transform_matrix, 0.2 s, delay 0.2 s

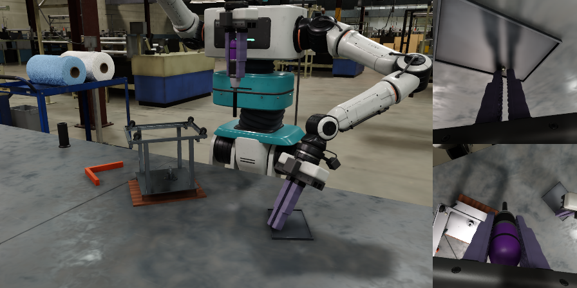R 347 86 357, -1 0 -100, 42 91 0, 32. L 503 283 19, 43 -24 -87, 49 87 0, 8. Base. Camera 1268 562 459, -83 -48 -29, -50 86 0
right matrix: -0.907 0.421 -0.009 0.347 0.421 0.907 0.000 0.086 0.008 -0.004 -1.000 0.357; gripper: 0.032
left matrix: -0.756 0.490 0.434 0.503 0.425 0.872 -0.245 0.283 -0.499 0.000 -0.867 0.019; gripper: 0.008
base: 0.000 0.000 0.000

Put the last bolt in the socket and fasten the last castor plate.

right matrix: -0.907 0.421 -0.010 0.347 0.421 0.907 0.000 0.086 0.009 -0.004 -1.000 0.358; gripper: 0.023
left matrix: -0.756 0.490 0.433 0.503 0.425 0.872 -0.244 0.283 -0.497 0.000 -0.867 0.017; gripper: 0.000
